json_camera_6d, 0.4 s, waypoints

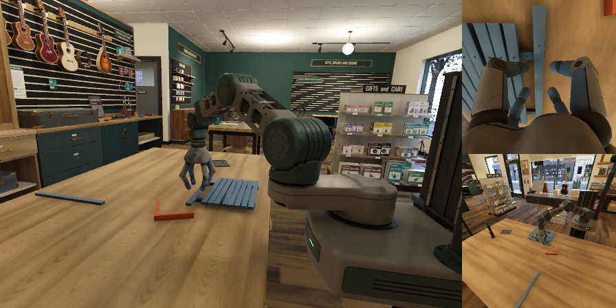R -137 124 1009, -3 98 21, -58 -19 79, 59, tips 0 -38 158, 40 0 158, 0 40 157, -40 0 158. Base. Camera 398, 4 -98 -21
{"arm": {"position": [-0.137, 0.124, 1.009], "rotation": [-0.815, 0.099, -0.571, -0.579, -0.190, 0.793], "gripper": 0.059, "thumb": [0.000, -0.038, 0.158], "index": [0.040, 0.000, 0.158], "middle": [0.000, 0.040, 0.157], "ring": [-0.040, 0.000, 0.158]}, "base": [0.000, 0.000, 0.000]}

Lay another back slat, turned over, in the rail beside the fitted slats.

{"arm": {"position": [-0.137, 0.142, 1.013], "rotation": [-0.815, 0.099, -0.571, -0.579, -0.190, 0.793], "gripper": 0.034, "thumb": [0.000, -0.028, 0.154], "index": [0.026, 0.000, 0.153], "middle": [0.000, 0.026, 0.153], "ring": [-0.026, 0.000, 0.153]}, "base": [0.000, 0.000, 0.000]}
